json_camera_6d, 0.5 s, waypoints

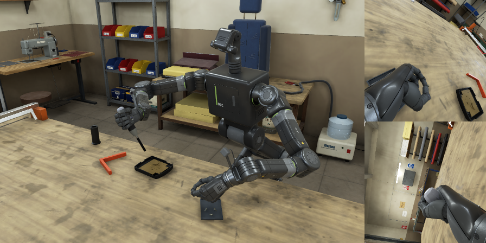R -222 -24 1203, 31 1 -95, -89 36 -29, 0, tips 36 65 102, 20 37 70, 5 36 70, -9 31 67, -21 29 66. L 47 249 1149, -59 15 79, 57 -61 55, 0, tips 18 -39 106, 20 -52 108, 7 -45 63, -11 -43 56, -22 -42 51. Base. Camera 734, -2 -92 -39
{"right": {"position": [-0.222, -0.024, 1.203], "rotation": [-0.337, -0.935, -0.114, -0.890, 0.356, -0.286], "gripper": 0.000, "thumb": [0.036, 0.065, 0.102], "index": [0.020, 0.037, 0.070], "middle": [0.005, 0.036, 0.070], "ring": [-0.009, 0.031, 0.067], "little": [-0.021, 0.029, 0.066]}, "left": {"position": [0.047, 0.249, 1.149], "rotation": [-0.565, -0.779, -0.271, 0.574, -0.608, 0.549], "gripper": 0.000, "thumb": [0.018, -0.039, 0.106], "index": [0.020, -0.052, 0.108], "middle": [0.007, -0.045, 0.063], "ring": [-0.011, -0.043, 0.056], "little": [-0.022, -0.042, 0.051]}, "base": [0.000, 0.000, 0.000]}

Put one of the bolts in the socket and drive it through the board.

{"right": {"position": [-0.157, 0.012, 1.134], "rotation": [-0.451, -0.888, -0.088, -0.828, 0.453, -0.330], "gripper": 0.000, "thumb": [0.033, 0.073, 0.096], "index": [0.021, 0.044, 0.052], "middle": [0.005, 0.041, 0.052], "ring": [-0.010, 0.041, 0.045], "little": [-0.023, 0.040, 0.044]}, "left": {"position": [0.028, 0.241, 1.160], "rotation": [-0.545, -0.773, -0.325, 0.711, -0.631, 0.310], "gripper": 0.000, "thumb": [0.019, -0.044, 0.104], "index": [0.020, -0.047, 0.105], "middle": [0.007, -0.045, 0.063], "ring": [-0.011, -0.043, 0.056], "little": [-0.022, -0.042, 0.052]}, "base": [0.000, 0.000, 0.000]}
